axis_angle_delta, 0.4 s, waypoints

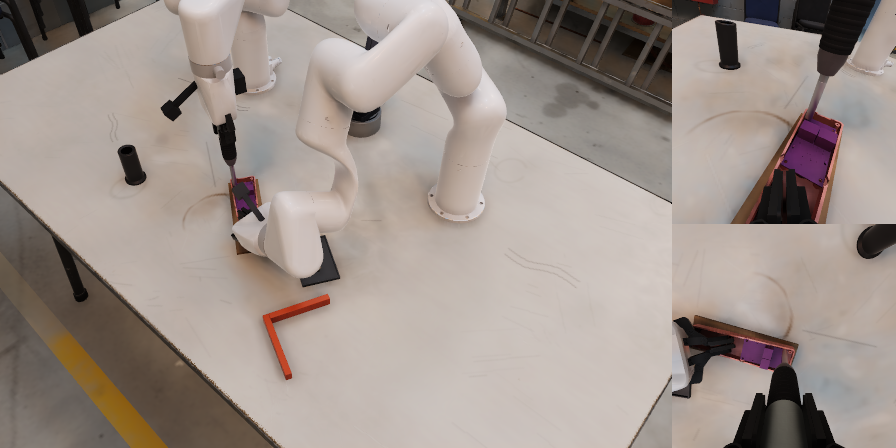R 372 -55 189, -2 0 -100, -34 -94 1, 31. L 421 46 35, -23 -86 -45, -97 17 17, 3. Camera 933 750 1001, -49 -43 -76, -67 74 1

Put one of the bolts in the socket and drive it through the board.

right position: -0.1 -0.1 -0.8; rotation: 0.38 -0.93 0.00 0.4; gripper: 0.0
left position: -0.3 0.0 -0.4; rotation: 0.87 0.40 0.30 0.5; gripper: 0.7
